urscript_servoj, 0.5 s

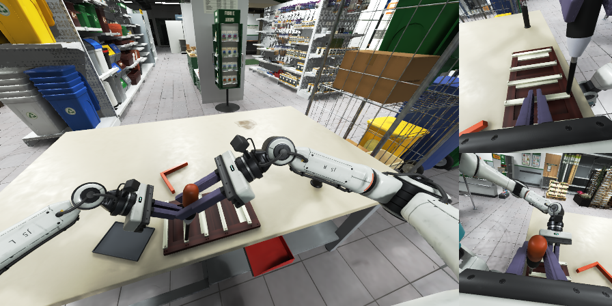R joints 54 46 -57 119 -77 50 -34, 388 26 195, 0 89 -46, 100 0 0, 36. L joints 54 44 -68 94 -76 55 -57, 468 46 38, 1 -75 -66, -100 -1 0, 8. Torso joints 299. Base. Head -16 38. Camera 152 -24 520, 76 -22 -61, -27 -96 0
servoj([0.9445, 0.8061, -0.9955, 2.0750, -1.3491, 0.8813, -0.5998]) # right
rq_move(184) # right
servoj([0.9475, 0.7675, -1.1944, 1.6486, -1.3349, 0.9570, -0.9942]) # left
rq_move(239) # left
set_torso([0.299])
set_base([0.000, 0.000, 0.0000])
set_head([-0.2780, 0.6622])

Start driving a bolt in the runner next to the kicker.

servoj([0.9923, 0.7631, -1.0291, 2.0714, -1.4103, 0.9022, -0.5226]) # right
rq_move(255) # right
servoj([0.9465, 0.7664, -1.1985, 1.6471, -1.3401, 0.9579, -0.9930]) # left
rq_move(237) # left
set_base([0.000, 0.000, -0.0002])
set_head([-0.2758, 0.6622])
